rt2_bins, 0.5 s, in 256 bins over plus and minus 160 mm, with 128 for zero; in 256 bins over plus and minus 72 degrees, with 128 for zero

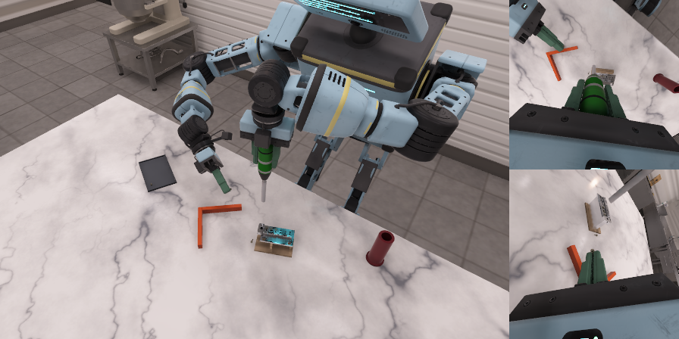R 526 -167 82, 30 82 -48, 54 27 80, 2. L 516 -39 264, -1 -1 -100, -31 95 -1, 35. Base. Camera 989 261 798, -58 -40 -71, -58 81 1

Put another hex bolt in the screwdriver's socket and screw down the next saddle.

0 117 163 129 160 181 110 254 128 128 128 128 128 128 255 128 128 128
